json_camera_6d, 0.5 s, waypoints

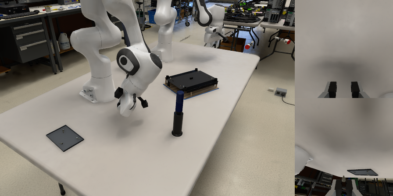R -125 34 962, -57 64 51, 8 66 -74, 6. L 504 -403 1618, 1 86 51, -79 32 -52, 24. Camera 1375, -1 -86 -51
{"right": {"position": [-0.125, 0.034, 0.962], "rotation": [0.816, 0.383, 0.433, 0.084, 0.663, -0.744], "gripper": 0.006}, "left": {"position": [0.504, -0.403, 1.618], "rotation": [0.608, 0.401, -0.685, -0.794, 0.321, -0.516], "gripper": 0.024}}

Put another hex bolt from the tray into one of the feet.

{"right": {"position": [-0.020, -0.004, 1.019], "rotation": [0.823, -0.024, 0.568, 0.429, 0.681, -0.593], "gripper": 0.000}, "left": {"position": [0.503, -0.403, 1.618], "rotation": [0.607, 0.401, -0.686, -0.794, 0.321, -0.516], "gripper": 0.024}}
